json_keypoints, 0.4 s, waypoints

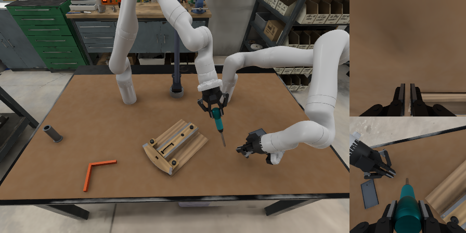R 411 161 252, 37 32 -87, 1 -94 -34, 34. L 507 300 89, -33 -35 -88, 72 -70 1, 8. Camera 879 -33 772, -65 1 -76, 2 100 0
{"right": {"points": [367.3, 123.2, 356.8, 411.1, 186.7, 261.0, 411.4, 136.1, 242.7]}, "left": {"points": [546.2, 341.6, 194.5, 517.2, 289.8, 89.3, 497.1, 309.3, 89.0]}}

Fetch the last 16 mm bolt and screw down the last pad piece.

{"right": {"points": [391.7, 73.2, 383.9, 424.8, 110.0, 274.1, 424.3, 90.6, 269.3]}, "left": {"points": [497.2, 400.9, 210.0, 499.1, 373.6, 92.0, 477.1, 398.2, 90.5]}}
